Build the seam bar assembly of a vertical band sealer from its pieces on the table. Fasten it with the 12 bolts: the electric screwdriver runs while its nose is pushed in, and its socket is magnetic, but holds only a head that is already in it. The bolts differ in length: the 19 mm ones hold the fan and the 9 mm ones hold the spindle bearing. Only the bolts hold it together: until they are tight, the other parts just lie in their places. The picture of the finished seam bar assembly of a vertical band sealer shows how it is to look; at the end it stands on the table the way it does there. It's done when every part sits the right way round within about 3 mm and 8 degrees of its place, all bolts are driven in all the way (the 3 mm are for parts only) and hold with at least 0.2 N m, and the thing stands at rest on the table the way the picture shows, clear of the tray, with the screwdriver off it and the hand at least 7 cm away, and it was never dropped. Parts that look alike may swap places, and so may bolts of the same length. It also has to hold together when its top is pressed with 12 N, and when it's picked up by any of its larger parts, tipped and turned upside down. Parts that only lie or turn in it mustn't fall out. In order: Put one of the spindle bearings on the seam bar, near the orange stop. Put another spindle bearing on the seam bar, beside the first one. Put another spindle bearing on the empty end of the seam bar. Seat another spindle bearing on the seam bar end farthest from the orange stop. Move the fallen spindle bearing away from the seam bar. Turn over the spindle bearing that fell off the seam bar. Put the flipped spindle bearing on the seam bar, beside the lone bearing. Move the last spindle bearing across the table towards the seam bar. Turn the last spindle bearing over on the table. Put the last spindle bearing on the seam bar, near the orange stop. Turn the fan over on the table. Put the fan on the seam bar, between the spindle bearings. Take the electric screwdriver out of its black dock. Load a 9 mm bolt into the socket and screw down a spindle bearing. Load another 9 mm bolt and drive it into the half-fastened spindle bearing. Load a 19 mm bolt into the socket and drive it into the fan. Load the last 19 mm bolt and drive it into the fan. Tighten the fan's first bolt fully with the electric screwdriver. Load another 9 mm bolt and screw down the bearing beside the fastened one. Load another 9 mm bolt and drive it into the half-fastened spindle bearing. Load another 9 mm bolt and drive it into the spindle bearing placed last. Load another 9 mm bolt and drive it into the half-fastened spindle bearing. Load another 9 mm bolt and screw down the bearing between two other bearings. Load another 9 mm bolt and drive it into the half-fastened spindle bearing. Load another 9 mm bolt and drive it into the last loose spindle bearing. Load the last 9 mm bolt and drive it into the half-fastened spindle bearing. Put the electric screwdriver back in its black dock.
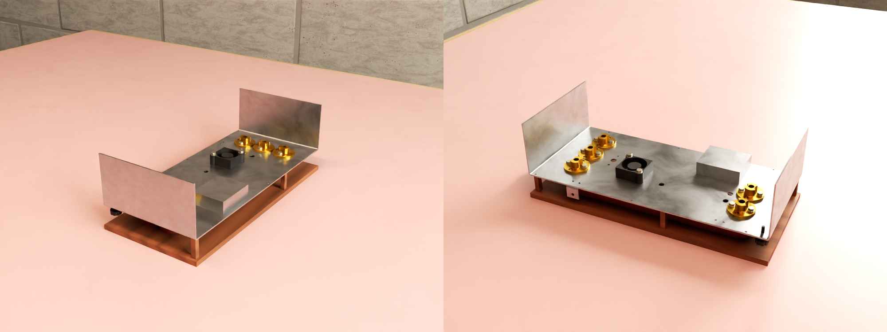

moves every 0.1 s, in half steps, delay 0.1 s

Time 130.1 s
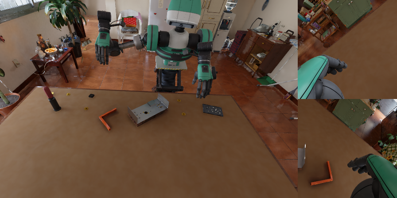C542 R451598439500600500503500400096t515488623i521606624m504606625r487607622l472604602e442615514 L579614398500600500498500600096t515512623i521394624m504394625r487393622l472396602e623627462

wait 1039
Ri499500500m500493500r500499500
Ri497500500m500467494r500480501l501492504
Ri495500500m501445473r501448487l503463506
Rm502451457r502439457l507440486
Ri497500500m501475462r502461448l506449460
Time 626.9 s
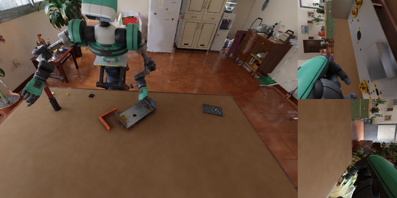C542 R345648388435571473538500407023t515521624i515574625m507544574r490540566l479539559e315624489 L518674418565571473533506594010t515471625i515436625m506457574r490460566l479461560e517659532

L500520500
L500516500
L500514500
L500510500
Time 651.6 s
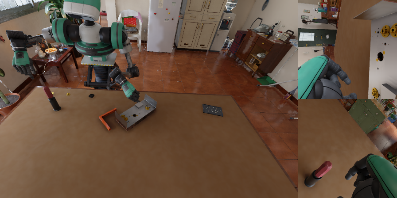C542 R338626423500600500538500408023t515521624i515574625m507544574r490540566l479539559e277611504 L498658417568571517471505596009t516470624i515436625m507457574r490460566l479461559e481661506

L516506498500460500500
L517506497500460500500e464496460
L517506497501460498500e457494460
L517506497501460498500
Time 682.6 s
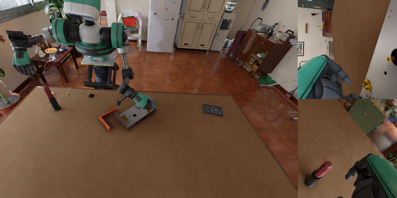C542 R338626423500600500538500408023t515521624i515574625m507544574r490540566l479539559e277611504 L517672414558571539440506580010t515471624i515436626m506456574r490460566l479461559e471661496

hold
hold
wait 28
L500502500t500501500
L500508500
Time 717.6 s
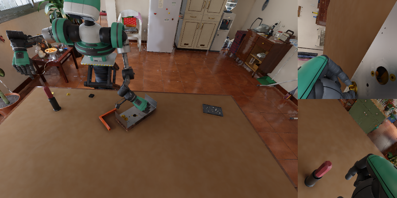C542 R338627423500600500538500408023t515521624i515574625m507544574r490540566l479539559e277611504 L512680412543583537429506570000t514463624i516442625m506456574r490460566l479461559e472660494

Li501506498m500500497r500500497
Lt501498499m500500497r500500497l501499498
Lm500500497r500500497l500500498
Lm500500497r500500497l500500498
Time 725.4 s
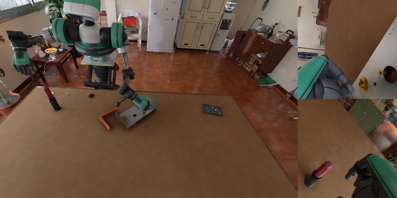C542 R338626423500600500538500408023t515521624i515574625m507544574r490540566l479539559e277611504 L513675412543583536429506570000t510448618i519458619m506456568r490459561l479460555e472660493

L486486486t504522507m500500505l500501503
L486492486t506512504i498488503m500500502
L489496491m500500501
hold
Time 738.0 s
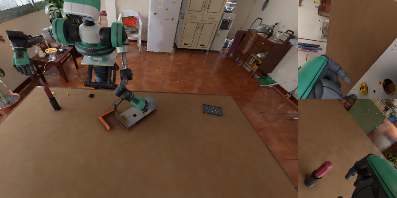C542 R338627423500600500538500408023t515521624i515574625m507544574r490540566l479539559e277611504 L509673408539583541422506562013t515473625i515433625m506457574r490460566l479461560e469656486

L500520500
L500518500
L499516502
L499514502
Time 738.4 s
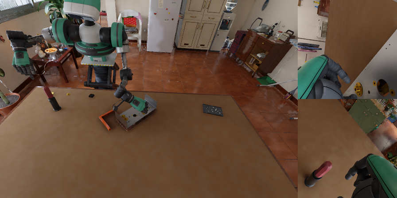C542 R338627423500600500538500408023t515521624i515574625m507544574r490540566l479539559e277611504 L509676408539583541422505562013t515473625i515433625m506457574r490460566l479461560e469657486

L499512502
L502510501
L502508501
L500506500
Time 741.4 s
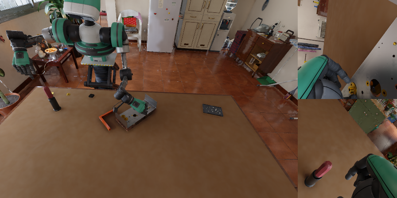C542 R338627423500600500538500408023t515521624i515574625m507544574r490540566l479539559e277611504 L509680408538583541422505562013t515473624i515433625m506457574r490460566l478461560e468657487

L502502501
hold
hold
hold
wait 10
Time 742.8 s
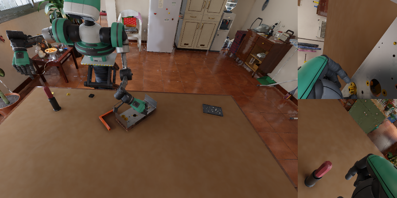C542 R338627423500600500538500408023t515521624i515574625m507544574r490540566l479539559e277611504 L509680408538583541422505562013t514473624i515433625m506457574r490460566l478461560e468657487

Lt502500500
Lt501498500i500502500
Lt501491498i501509498m500500498r500500499l500499499
Lt502482495i502518495m500500497r500500497l501500497
Lt503478492i503521492m500500497l501499497
Lt502487496i502512496m500500497r500500497
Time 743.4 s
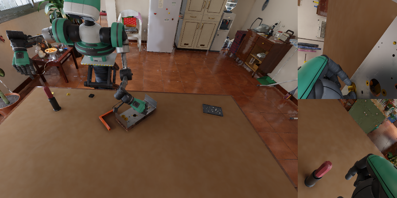C542 R338627423500600500538500408023t515521624i515574625m507544574r490540566l479539559e277611504 L509680408538583541422505562005t515468623i516439624m506457573r490460565l478461559e468657487

Lt501496499i500503499m500500497r500500497l501499498
Lt500504502i499495502m500500497l500500498
Lt500507503i499493503m500500497r500500497l500500498
Lt499511504i498488504m500500506r500500505l499501504
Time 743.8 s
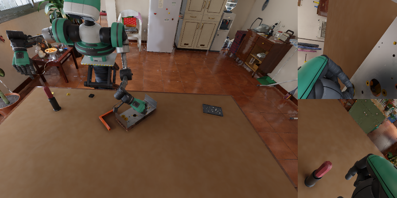C542 R338627423500600500538500408023t515521624i515574625m507544574r490540566l479539559e277611504 L509680408539583541422506562000t516459621i517447622m507457569r490460561l479460555e468657487

Lt499509502i498489503l500501505
L500500500t500507501r500500505
Li500498500r500500502
Lt501503501
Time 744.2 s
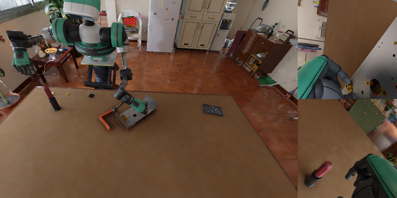C542 R338627423500600500538500408023t515521624i515574625m507544574r490540566l479539559e277611504 L509680408539583541422506562008t514469624i515435626m507457574r490460565l479461559e468657487

Lt501501501i500501500
Lt501500500i500501500
hold
hold
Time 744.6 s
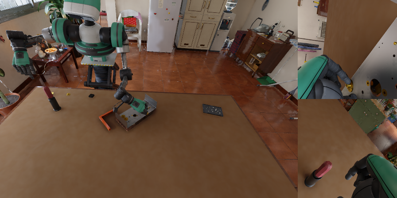C542 R338627423500600500538500408023t515521624i515574625m507544574r490540566l479539559e277611504 L509679408539583541422505562010t514471625i515435626m507457575r490460566l479461560e468657487

Lt501500500
hold
L501504498
hold
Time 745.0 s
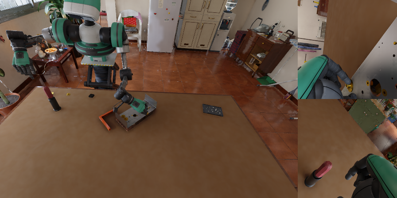C542 R338627423500600500538500408023t515521624i515574625m507544574r490540566l479539559e277611504 L509680408539583541422505562010t514471624i515435626m507457575r490460566l479461560e468657487

hold
hold
hold
hold
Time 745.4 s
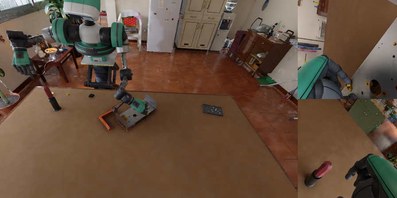C542 R338627423500600500538500408023t515521624i515574625m507544574r490540566l479539559e277611504 L509680408539583541422505562009t514471624i515436625m507457575r490460566l479461560e468657487

Lt502500501
hold
hold
Lt503501500
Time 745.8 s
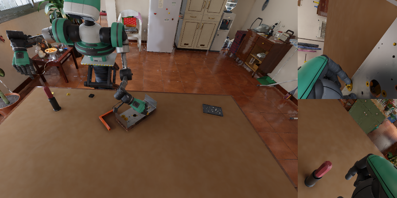C542 R338627423500600500538500408023t515521624i515574625m507544574r490540566l479539559e277611504 L509680408539583541422505562009t514470625i515436625m507457575r490460566l479461560e468657487

hold
hold
hold
hold
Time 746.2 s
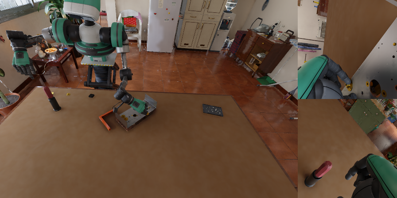C542 R338627423500600500538500408023t515521624i515574625m507544574r490540566l479539559e277611504 L509680408539583541422505562009t514470624i515436626m507457575r490460566l479461560e468657487

hold
Lt502501500
hold
L502504501
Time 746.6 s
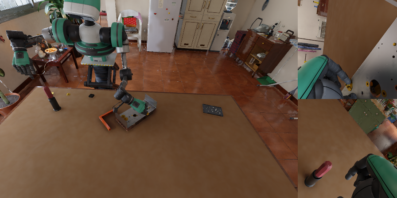C542 R338627423500600500538500408023t515521624i515574625m507544574r490540566l479539559e277611504 L509680408538583541422505562009t515470624i515436626m507457575r490460566l479461560e468657487

hold
hold
hold
Lt501501501
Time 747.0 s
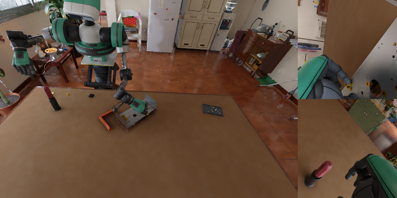C542 R338627423500600500538500408023t515521624i515574625m507544574r490540566l479539559e277611504 L509680408538583541422505562009t515471624i515436625m507457575r490460566l479461560e468657487

hold
hold
hold
hold
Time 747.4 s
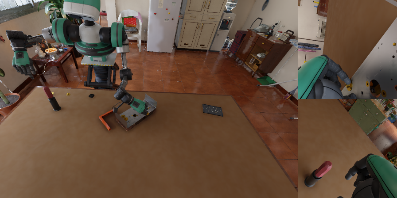C542 R338627423500600500538500408023t515521624i515574625m507544574r490540566l479539559e277611504 L509680408538583541422505562010t514471624i515436625m507457575r490460566l479461560e468657487

Lt503500500
hold
hold
hold
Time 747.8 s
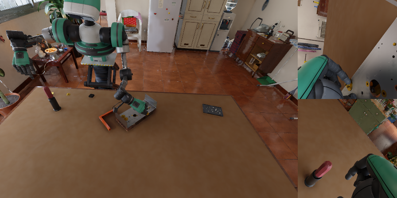C542 R338627423500600500538500408023t515521624i515574625m507544574r490540566l479539559e277611504 L509680408538583541422505562009t514470624i515436625m507457575r490460566l479461560e468657487

hold
hold
hold
Lt502501501
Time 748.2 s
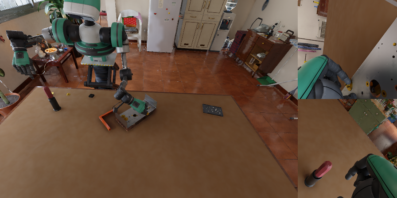C542 R338627423500600500538500408023t515521624i515574625m507544574r490540566l479539559e277611504 L508680408538583541422505562009t515470624i515436625m507457575r490460566l479461560e468657487

hold
hold
hold
hold
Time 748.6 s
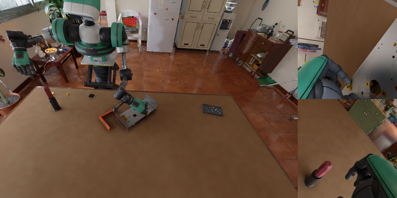C542 R338627423500600500538500408023t515521624i515574625m507544574r490540566l479539559e277611504 L508680408538583541422505562009t514470625i515436625m507457575r490460566l479461560e468657487

hold
Lt502501500
hold
hold
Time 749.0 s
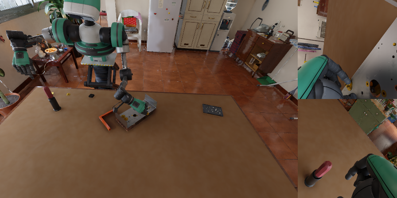C542 R338627423500600500538500408023t515521624i515574625m507544574r490540566l479539559e277611504 L508680408538583541422505562009t514470625i515436625m507457575r490460566l479461560e468657487

hold
hold
Lt502501500
hold
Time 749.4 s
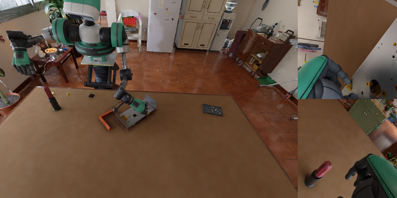C542 R338627423500600500538500408023t515521624i515574625m507544574r490540566l479539559e277611504 L508680408538583541422505562009t514470624i515436625m507457575r490460566l479461560e468657487

hold
hold
hold
hold
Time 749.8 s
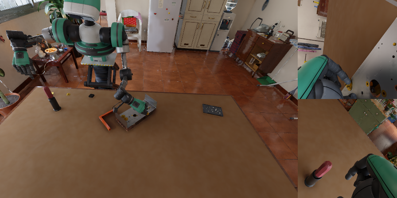C542 R338627423500600500538500408023t515521624i515574625m507544574r490540566l479539559e277611504 L509680408538583541422505562009t514471624i515436625m507457575r490460566l479461560e468657487

hold
hold
hold
hold
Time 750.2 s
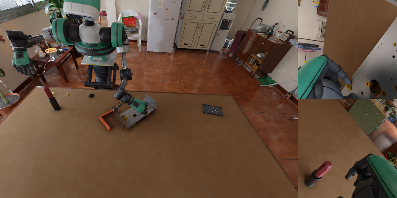C542 R338627423500600500538500408023t515521624i515574625m507544574r490540566l479539559e277611504 L509680408539583541422505562009t514471624i515436625m507457575r490460566l479461560e468657487

hold
L502502501
L502500501t502501501
L503496502
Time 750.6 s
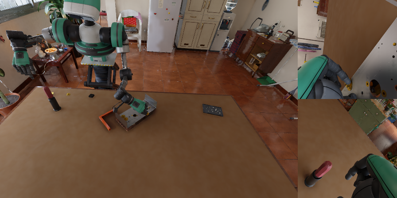C542 R338627423500600500538500408023t515521624i515574625m507544574r490540566l479539559e277611504 L509680408538583541422505562010t515471624i515436625m507457575r490460566l479461560e468657487

L504492501
L504486501t501500500
L502480501t499499500
L499476502
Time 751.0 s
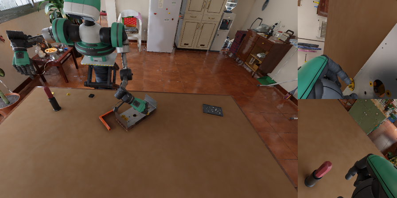C542 R338627423500600500538500408023t515521624i515574625m507544574r490540566l479539559e277611504 L509678408538583541422505562010t516471625i515436625m507457575r490460566l479461560e469657487

L497474501
L498476499
hold
hold
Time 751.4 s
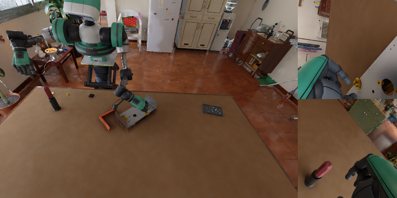C542 R338626423500600500538500408023t515521624i515574625m507544574r490540566l479539559e277611504 L509673408539583541422506562009t515471625i515436625m507457575r490460566l479461560e469656486

hold
hold
hold
hold
hold
hold
hold
hold
hold
hold
hold
hold
hold
hold
L500498500
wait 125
L503496499504506498500t500501500i500499500
L507492500510520492500
L512490501512530489500
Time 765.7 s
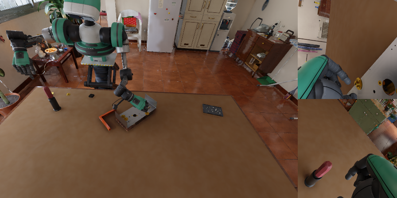C542 R338627423500600500538500408023t515521624i515574625m507544574r490540566l479539559e277611504 L509673408539582541423505563010t515471625i515435625m507457575r490460566l479461560e469656486

L513488502513534487500
L512490501516536487500
L512492501516536487500
L511504502512528489500
